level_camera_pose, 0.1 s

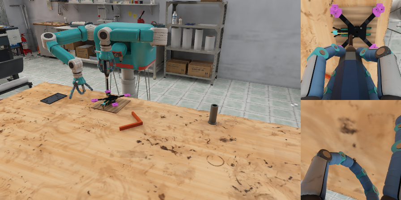R -476 610 1339, 6 100 -3, -77 6 64, 0, tips 0 -4 111, 86 0 117, 0 5 111, -86 0 116. L -257 397 1206, -6 100 6, -35 -7 93, 28, tips 0 20 122, 21 0 122, 0 -21 122, -20 0 122. Base. Camera 635, 0 44 90, 100 0 0
R381652585506600497423506564000t500500500i500500500m500500500r500500500 L436599552494600506465493593028t500500500i500500500m500500500r500500500 B500500500

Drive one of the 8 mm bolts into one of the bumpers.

R381650584514599490410517540000t500503498i502500499m500495496r497500498 L430599551487598514466482592013t499474483i465502475m497536473r536502473
